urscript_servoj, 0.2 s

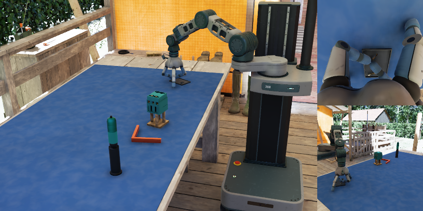R joints 71 47 61 68 0 51 138, -124 -589 6, 0 0 -100, -23 97 0, 3, tips 0 -11 127, 113 0 147, 0 12 127, -113 0 146. Torso joints 572. Base. Camera 2070 10 823, -87 -28 -40, -29 96 -3
servoj([1.2466, 0.8256, 1.0632, 1.1901, -0.0040, 0.8881, 2.4070])
rq_move(250)
set_thumb([0.000, -0.011, 0.127])
set_index([0.113, 0.000, 0.147])
set_middle([0.000, 0.012, 0.127])
set_ring([-0.113, 0.000, 0.146])
set_torso([0.572])
set_base([0.000, 0.000, 0.0000])

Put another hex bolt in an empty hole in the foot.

servoj([1.2436, 0.8278, 1.0382, 1.1938, -0.0033, 0.9091, 2.4077])
rq_move(255)
set_thumb([0.000, -0.008, 0.125])
set_index([0.106, 0.000, 0.151])
set_middle([0.000, 0.007, 0.123])
set_ring([-0.106, 0.000, 0.151])
set_base([0.000, 0.000, 0.0003])
